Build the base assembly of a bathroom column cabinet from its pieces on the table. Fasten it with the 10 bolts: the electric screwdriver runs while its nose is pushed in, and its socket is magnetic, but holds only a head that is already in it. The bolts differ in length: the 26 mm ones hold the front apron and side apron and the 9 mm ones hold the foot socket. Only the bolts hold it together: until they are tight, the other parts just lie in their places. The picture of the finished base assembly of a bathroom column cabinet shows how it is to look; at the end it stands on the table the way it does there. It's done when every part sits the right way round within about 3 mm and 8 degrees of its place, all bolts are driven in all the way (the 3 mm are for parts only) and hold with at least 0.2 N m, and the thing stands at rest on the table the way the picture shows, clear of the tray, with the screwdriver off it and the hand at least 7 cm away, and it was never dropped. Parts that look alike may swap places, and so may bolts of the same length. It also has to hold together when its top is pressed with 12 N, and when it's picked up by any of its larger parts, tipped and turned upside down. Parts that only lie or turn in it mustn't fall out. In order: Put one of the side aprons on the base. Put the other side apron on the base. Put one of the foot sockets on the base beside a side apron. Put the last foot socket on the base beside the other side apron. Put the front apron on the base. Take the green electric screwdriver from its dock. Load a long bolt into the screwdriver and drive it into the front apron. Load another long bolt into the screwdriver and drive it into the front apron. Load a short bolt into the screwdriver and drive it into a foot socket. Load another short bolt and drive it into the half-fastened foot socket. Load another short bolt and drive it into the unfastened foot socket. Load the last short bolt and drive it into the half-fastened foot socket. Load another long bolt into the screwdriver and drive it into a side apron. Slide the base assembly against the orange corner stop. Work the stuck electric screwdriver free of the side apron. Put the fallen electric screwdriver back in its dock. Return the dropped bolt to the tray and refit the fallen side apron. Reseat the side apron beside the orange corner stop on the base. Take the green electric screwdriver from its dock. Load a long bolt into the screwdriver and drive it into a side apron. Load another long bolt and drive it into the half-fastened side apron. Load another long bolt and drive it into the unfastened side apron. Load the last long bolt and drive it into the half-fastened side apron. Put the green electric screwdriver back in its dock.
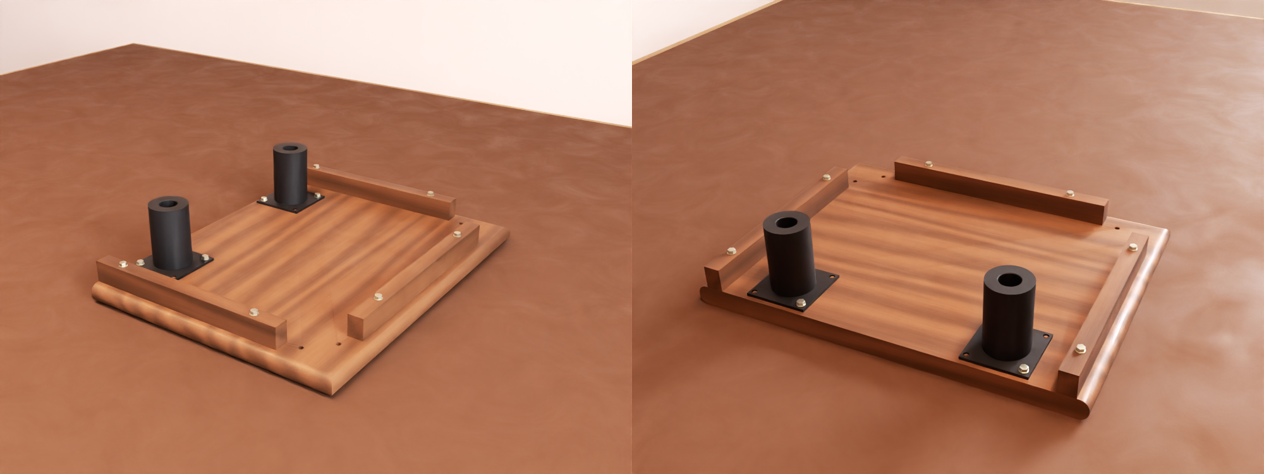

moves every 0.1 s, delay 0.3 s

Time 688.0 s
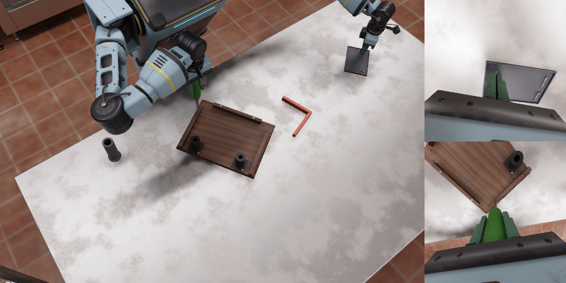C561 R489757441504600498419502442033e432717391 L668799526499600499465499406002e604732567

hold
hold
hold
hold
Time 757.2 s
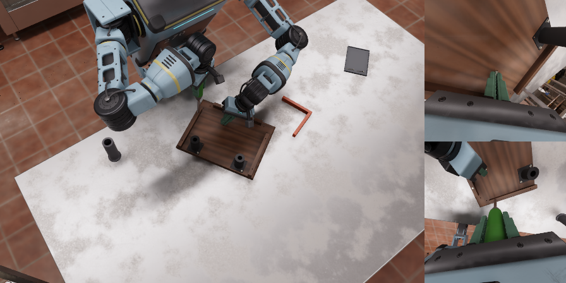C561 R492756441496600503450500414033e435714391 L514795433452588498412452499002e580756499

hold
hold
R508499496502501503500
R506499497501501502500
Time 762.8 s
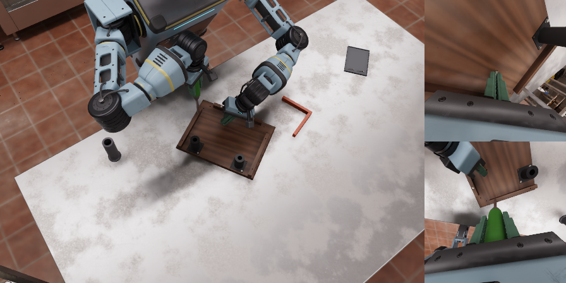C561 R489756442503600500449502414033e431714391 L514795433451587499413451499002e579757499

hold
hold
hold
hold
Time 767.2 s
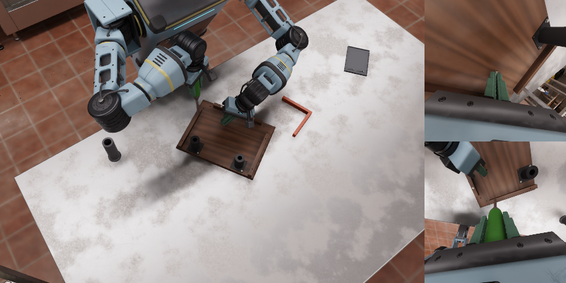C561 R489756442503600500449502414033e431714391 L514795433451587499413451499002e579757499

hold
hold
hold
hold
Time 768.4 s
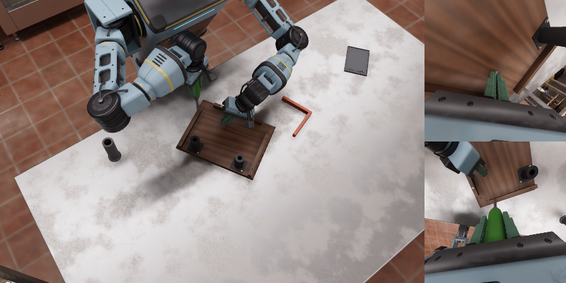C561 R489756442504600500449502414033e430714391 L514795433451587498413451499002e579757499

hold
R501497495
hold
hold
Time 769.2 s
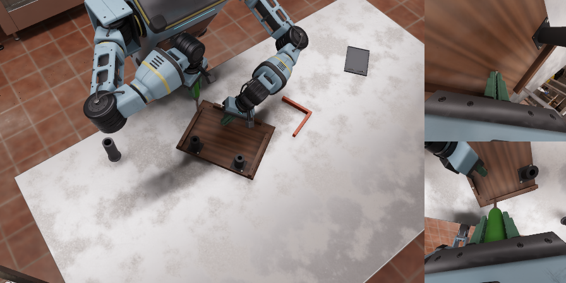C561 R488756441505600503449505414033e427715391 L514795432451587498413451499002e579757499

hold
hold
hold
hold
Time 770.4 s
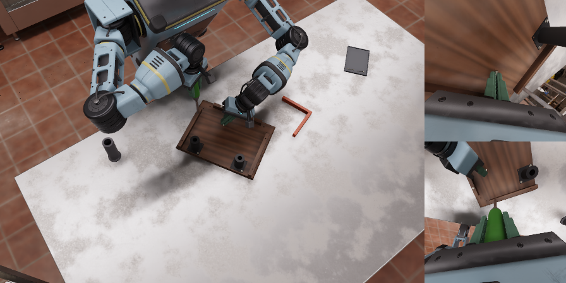C561 R488756440505600503449505414033e427715390 L513795432451587498413451499002e579757499

R500497493
R500497493505500495500
hold
hold
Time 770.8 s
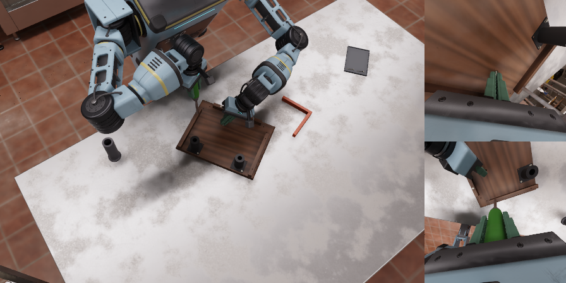C561 R488756440505600504449506414033e425716390 L513795432451587498413451499002e579757499

hold
L501521504
hold
hold
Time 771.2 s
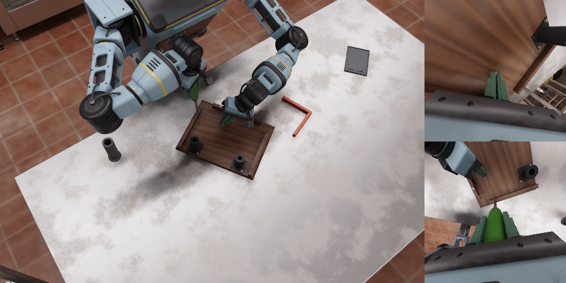C561 R487756439505600504449506414033e424716390 L513795432450587497413450499002e579757499

hold
hold
hold
hold
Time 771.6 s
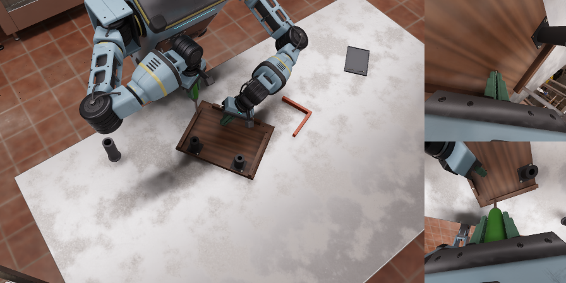C561 R487756439505600504449506414033e424716390 L513795432450587497413450499002e579757499

hold
R502497495506500495500
R502498493
R501498493507500494500
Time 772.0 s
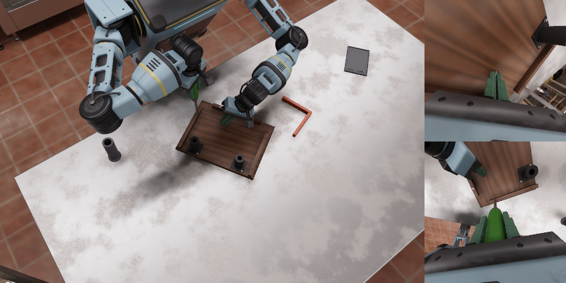C561 R487756439505600504449506414033e424716390 L513795432450587497413450499002e579757499

R500498492508501494500 L502521504
R500498492509500494500
R500499491509500494500
R501499492509500494500
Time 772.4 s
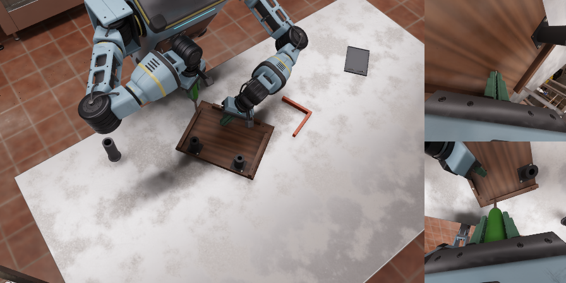C561 R487756439506600505449507414033e423717390 L513795432450587497413450499002e579757499

hold
hold
hold
hold
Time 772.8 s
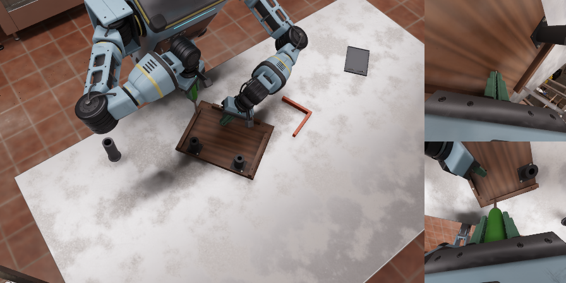C561 R486756438507600506449509414033e421717390 L512795432450586497414450499002e579757499

hold
hold
hold
hold
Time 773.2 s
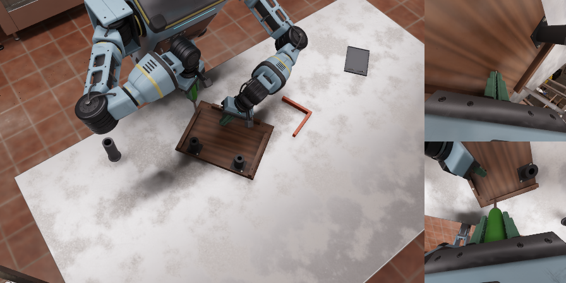C561 R486756438506600506449509414033e421717390 L512795432450586496414450499002e579757499

hold
hold
hold
R502500493509500494500
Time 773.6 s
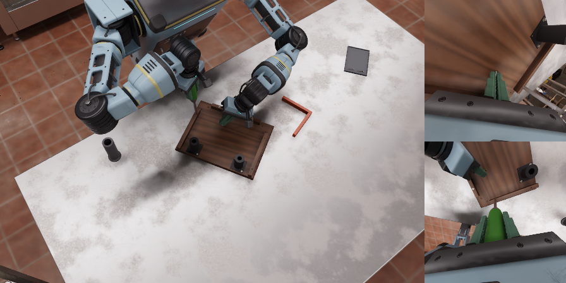C561 R486756438506600506449508414033e421717390 L512795432450586496414450499002e579757499

R502500492510500493500
R502500491511500493500
R502501490511500493500
R502501490512500493500
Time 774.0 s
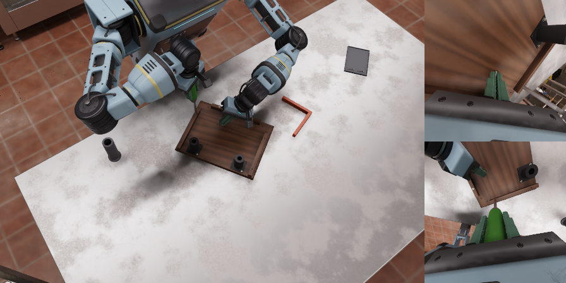C561 R486756438507600506449509414033e420717390 L512795432449586496414449499002e579757499

R502501489512500493500
hold
L505524506
hold
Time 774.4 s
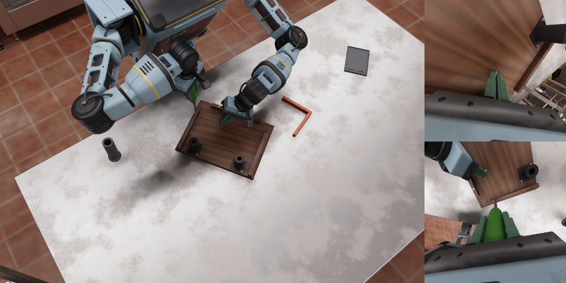C561 R486756437508599509450512414034e418718390 L512794432449586496414449500002e579757499

L505524506
hold
L505523505
hold
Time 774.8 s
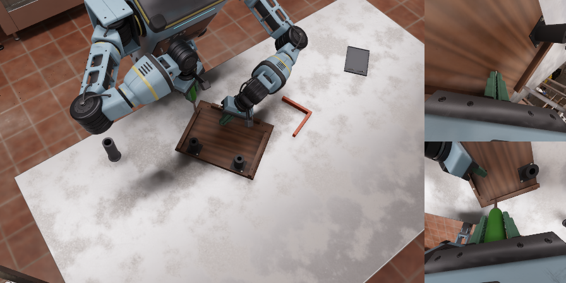C561 R486756437509599509450513415034e417718390 L512794432449586496414449500002e579757499

hold
hold
hold
hold
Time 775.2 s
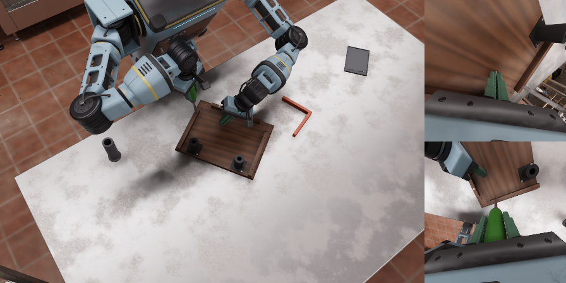C561 R486755437509599510450513415034e417718390 L512794432449586496414449500002e579757499

hold
hold
hold
hold
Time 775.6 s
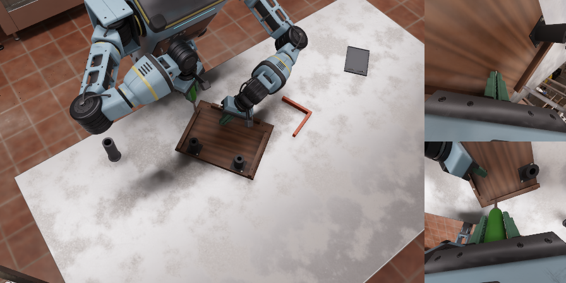C561 R486755437509599510450513415034e417718390 L512794432449586496414449500002e579757499

hold
hold
hold
hold
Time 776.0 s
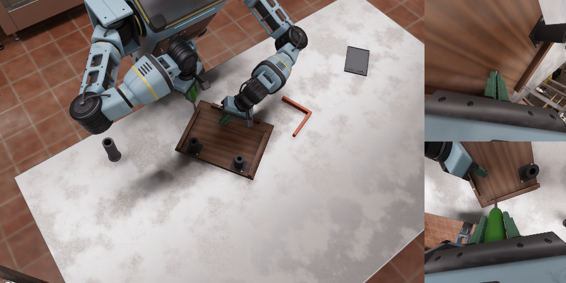C561 R486755437509599510450513415034e417718390 L512794432450586496414449500002e579757499

hold
hold
hold
hold
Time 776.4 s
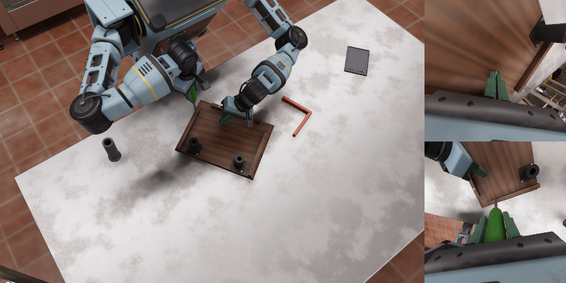C561 R486755437509599510450513415034e417718390 L512794432449586496414449500002e579757499

hold
hold
hold
hold
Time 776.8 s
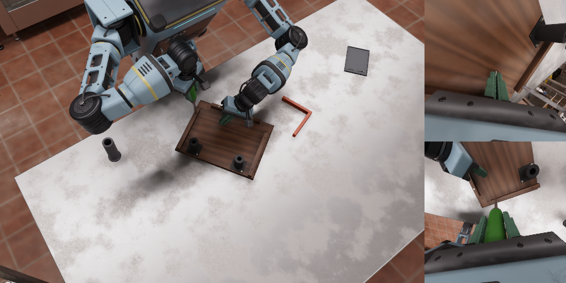C561 R486755437509599510450513415034e417718390 L512794432449586496414449500002e579757499

hold
hold
hold
hold
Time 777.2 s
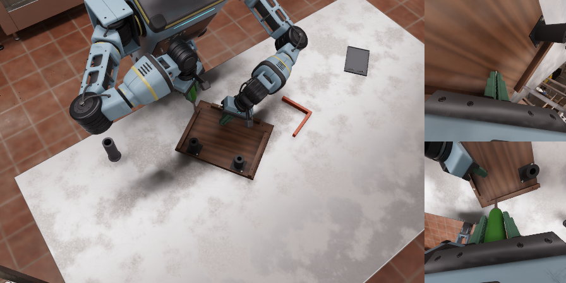C561 R486755437509599510450513415034e417718390 L512794432449586496414449500002e579757499

hold
hold
hold
hold
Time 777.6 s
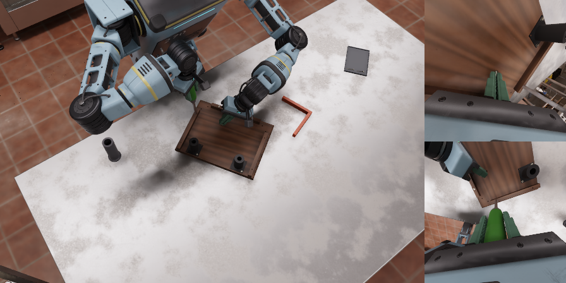C561 R486755437509599510450513415034e417718390 L512794432449586496414449500002e579757499

hold
hold
hold
hold
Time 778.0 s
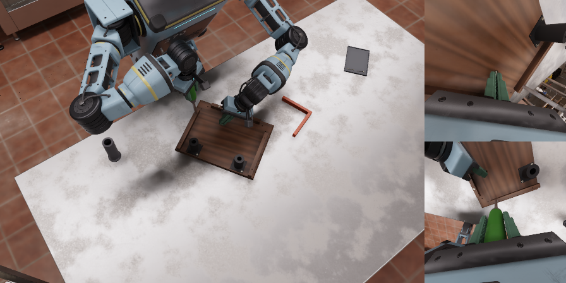C561 R486756437509599510450513415034e417718390 L512794432449586496414449500002e579757499

hold
hold
R502502491510500495500
hold
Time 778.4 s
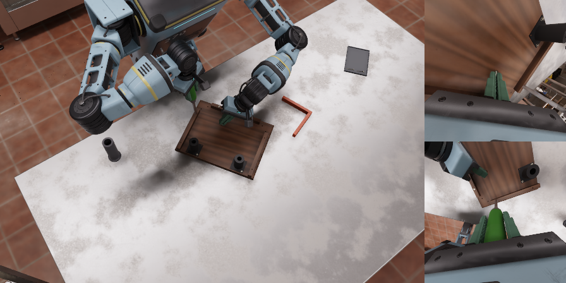C561 R486756437509599510450513415034e417718390 L512794432449586496414449500002e579757499

R503503492
R503503492
hold
hold
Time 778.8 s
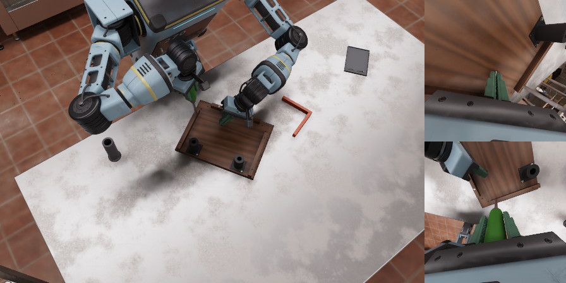C561 R486755437509599510450514415035e417718391 L512794432449586496414449500002e579757499

R503503493508500496500
R504503495506500496500
R504502496506500497500
R505501496505500497500
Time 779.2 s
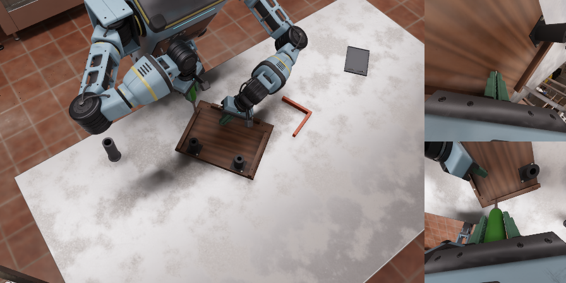C561 R486756437509599510449513415035e417718390 L512794432450586496414449500002e579757499

R505500497505500497500 L506521505
R505499498505500497500 L506521505
R505499499504500497500 L506521505
R506499500504500497500
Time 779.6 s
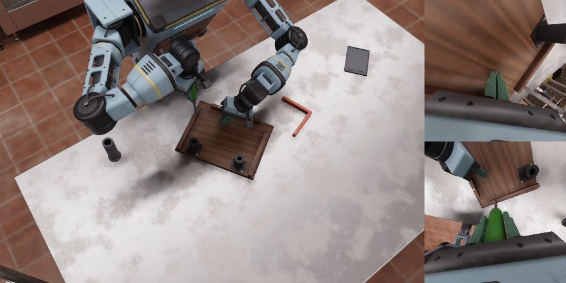C561 R486756438507600506449509414034e421717390 L512795432450586497414450500002e579757499

R506499501504500497500 L505521505
R507499502503500497500
R507500504502500497500
R506500504502500497500e501498500
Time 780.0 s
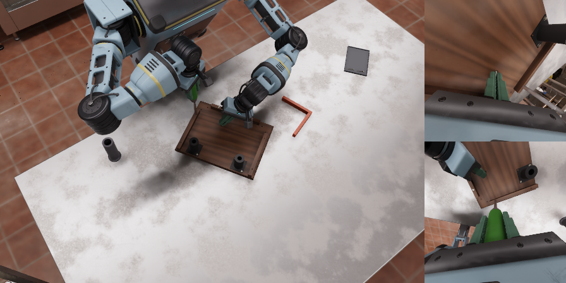C561 R487756438505600503449505414033e424716390 L512795432450586497414450500002e579757499

R506500503 Le498505503
R505500503503500496500e495502500
hold
hold
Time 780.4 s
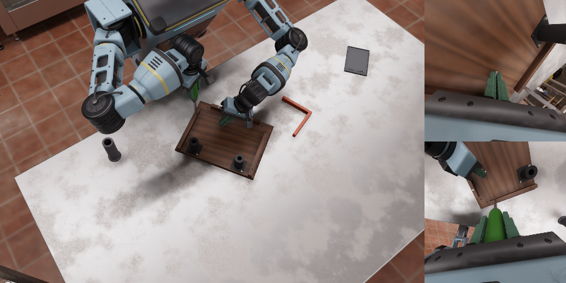C561 R487756439504600501449503414033e427714390 L512795432450586498413450500002e579758499

hold
hold
hold
hold
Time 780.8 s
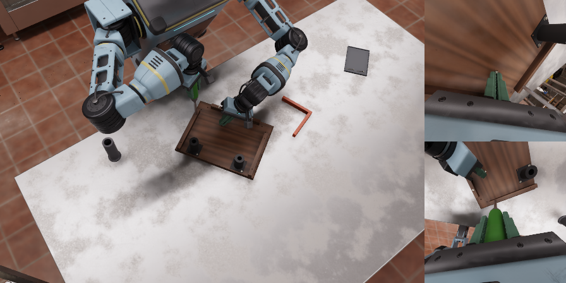C561 R487756439504600501449503414033e427715390 L512795432450587498413450500002e579758499

hold
hold
hold
hold
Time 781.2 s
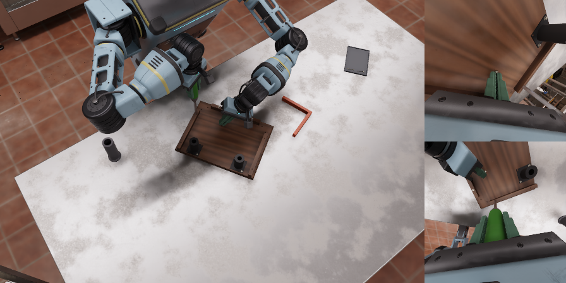C561 R487756439504600501449503414033e427715390 L512795432450587498413450500002e579758499

hold
hold
hold
hold
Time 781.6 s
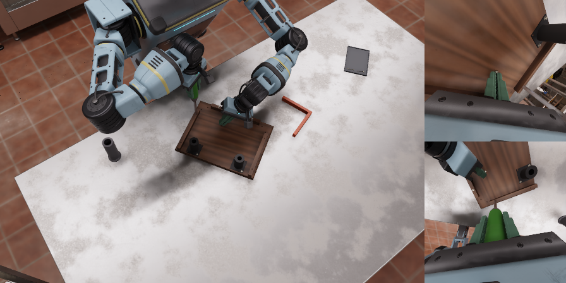C561 R487756439504600501449503414033e427715390 L512795432450587498413450500002e579758499

R503500501504500495500
R502499501504500494500
R502500501505500494500
R502500500505500493500
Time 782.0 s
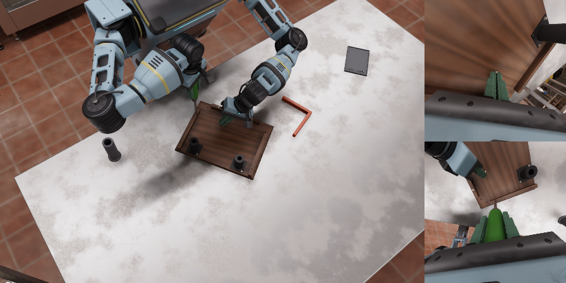C561 R487756439504600501449503414033e427715390 L512795432450586497413450500002e579758499

hold
hold
hold
hold
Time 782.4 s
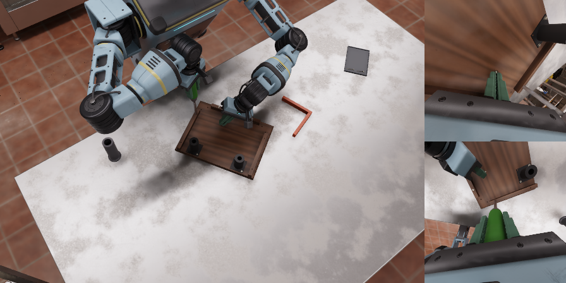C561 R487756439506600501449504414033e425715390 L512795432450586498414450500002e579758499

hold
hold
hold
L505521505
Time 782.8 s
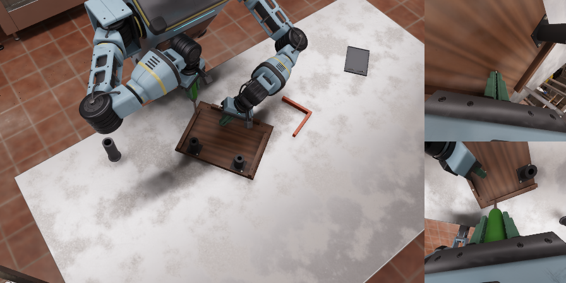C561 R487756439506600501449504414033e425715390 L512795432450586498414450500002e579758499

hold
hold
hold
hold
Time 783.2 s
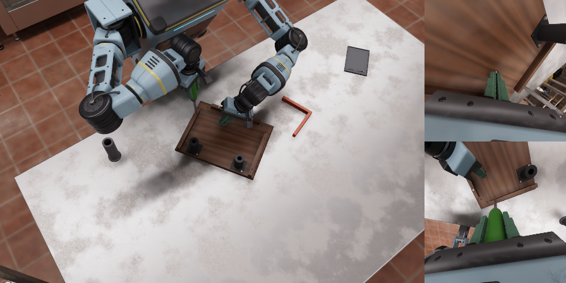C561 R487756439506600501449504414033e425715390 L512795432450586498414450500002e579758499

hold
hold
hold
R503500501
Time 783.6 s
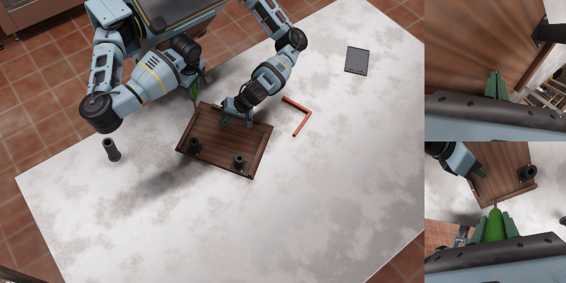C561 R487756439506600501449504414033e425715390 L512795432450586498414450500002e579758499

R502501501504499494500
hold
hold
R503501501505500494500
